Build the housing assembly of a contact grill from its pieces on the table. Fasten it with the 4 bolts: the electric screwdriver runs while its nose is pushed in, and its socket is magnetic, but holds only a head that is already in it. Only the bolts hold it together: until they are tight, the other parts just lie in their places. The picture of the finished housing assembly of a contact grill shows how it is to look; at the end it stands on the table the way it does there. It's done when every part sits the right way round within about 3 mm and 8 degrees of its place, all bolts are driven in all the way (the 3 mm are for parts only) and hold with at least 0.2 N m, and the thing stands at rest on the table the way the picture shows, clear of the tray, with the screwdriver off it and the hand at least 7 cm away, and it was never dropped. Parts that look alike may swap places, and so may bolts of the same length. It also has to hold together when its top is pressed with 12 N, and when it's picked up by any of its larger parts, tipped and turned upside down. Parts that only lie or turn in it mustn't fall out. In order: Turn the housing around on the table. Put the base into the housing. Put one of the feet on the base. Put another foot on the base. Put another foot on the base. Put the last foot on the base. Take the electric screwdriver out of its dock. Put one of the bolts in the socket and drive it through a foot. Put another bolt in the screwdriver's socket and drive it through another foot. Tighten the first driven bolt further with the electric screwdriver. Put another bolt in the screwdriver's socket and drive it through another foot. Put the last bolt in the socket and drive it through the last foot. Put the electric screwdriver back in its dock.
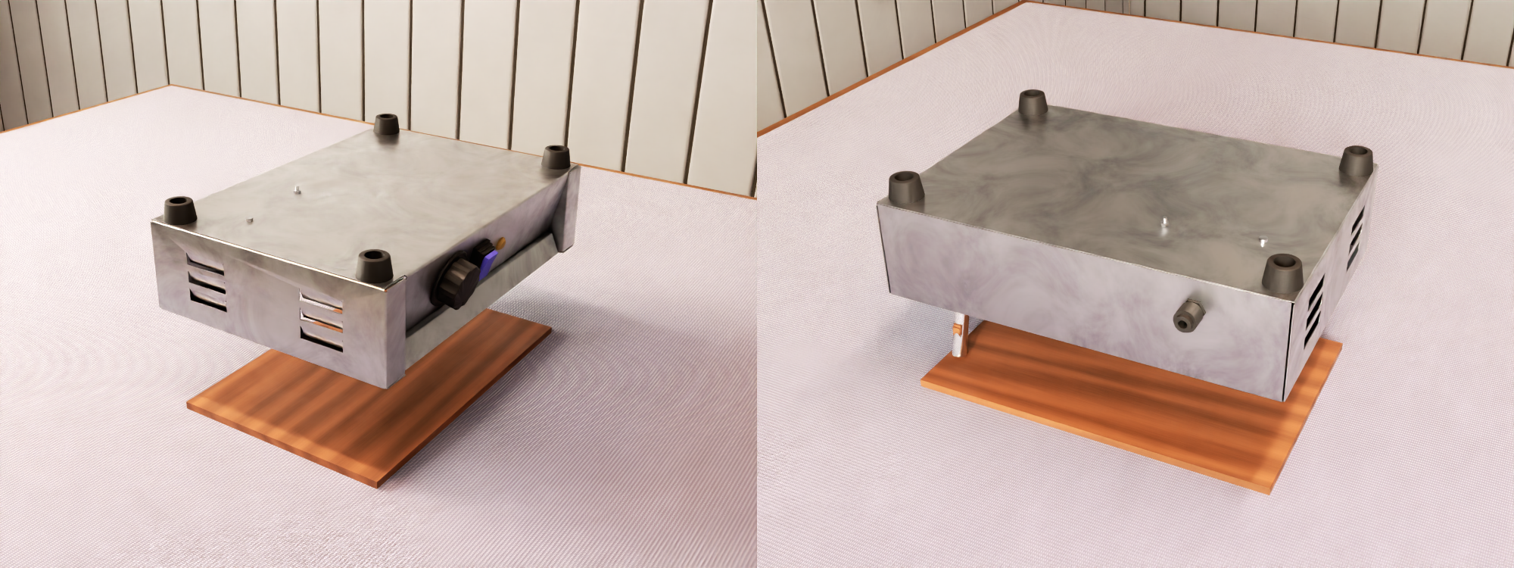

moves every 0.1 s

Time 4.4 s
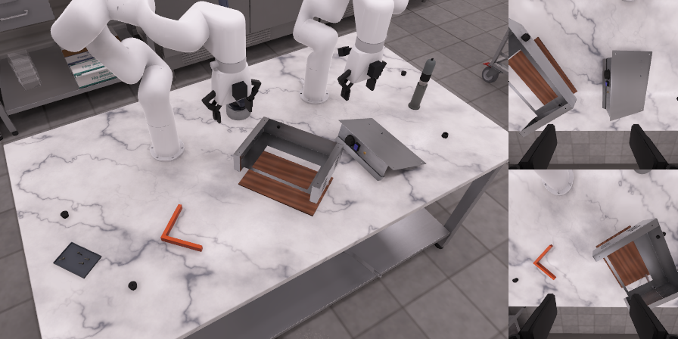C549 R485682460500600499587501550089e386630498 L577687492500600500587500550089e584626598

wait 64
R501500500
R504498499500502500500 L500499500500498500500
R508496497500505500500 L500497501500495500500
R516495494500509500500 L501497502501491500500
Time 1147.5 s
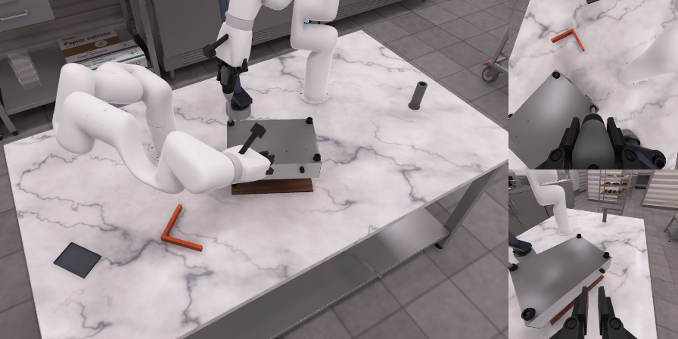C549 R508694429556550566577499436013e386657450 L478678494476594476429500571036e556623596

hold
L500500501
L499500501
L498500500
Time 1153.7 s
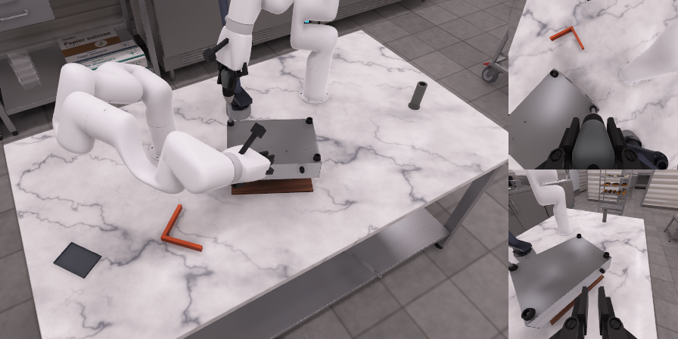C549 R508694429556550566577499436013e386657450 L478681494476594477429500571036e556623595

hold
hold
hold
hold
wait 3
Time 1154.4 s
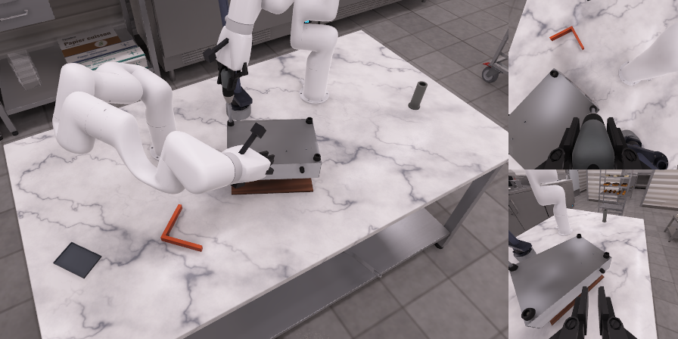C549 R508694429556550566577499436013e386657450 L478681494476594476429500571036e556623595

hold
hold
hold
hold
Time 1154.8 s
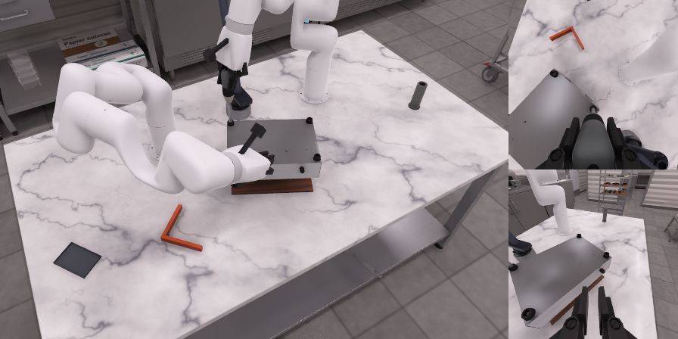C549 R508694429556550566577499436013e386657450 L478681494476594476429500571036e556623595

hold
hold
hold
hold
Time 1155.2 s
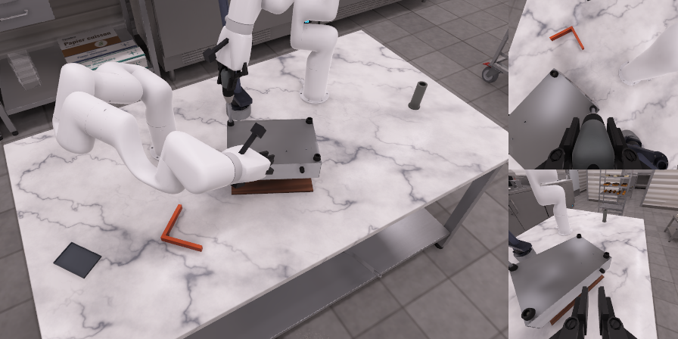C549 R508694429556550566577499436013e386657450 L478681494476594476429500571036e556623595

hold
hold
hold
hold
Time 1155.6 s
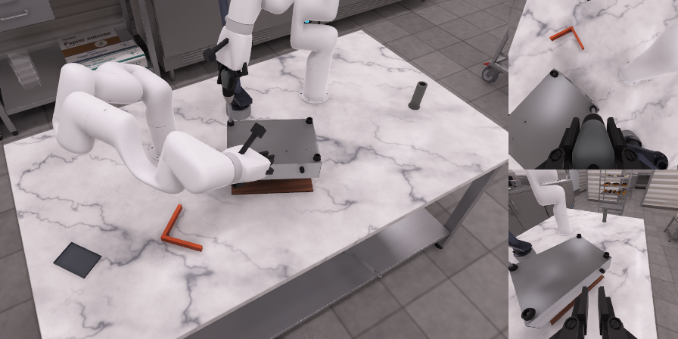C549 R508694429556550566577499436013e386657450 L478681494476594476429500571036e556623595

hold
hold
hold
hold
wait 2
